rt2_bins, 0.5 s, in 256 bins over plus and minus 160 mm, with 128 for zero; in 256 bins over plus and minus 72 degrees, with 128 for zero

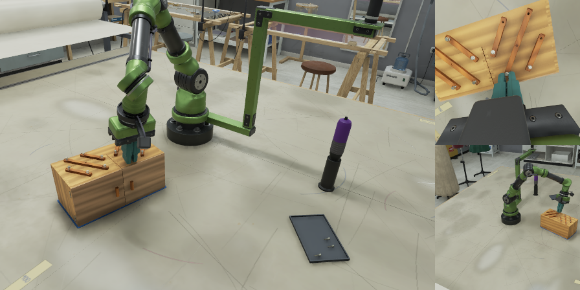R 386 87 896, -10 -26 -96, -93 36 0, 6. Camera 879 607 1348, -75 -42 -51, -52 85 6

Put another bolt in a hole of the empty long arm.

0 127 128 126 128 128 128 255
